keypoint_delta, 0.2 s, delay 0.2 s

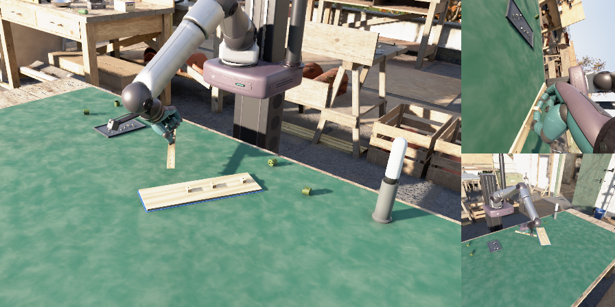R -137 543 1160, 51 85 14, -17 -6 98, 0, tips 18 35 106, 19 54 108, 6 44 69, -10 41 61, -22 41 55. Base. Camera 604, 2 44 90, 100 -5 0

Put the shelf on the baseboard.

R533491446487501541468501544t499502499i501497498m500500500r500500500l500500500 B500500500
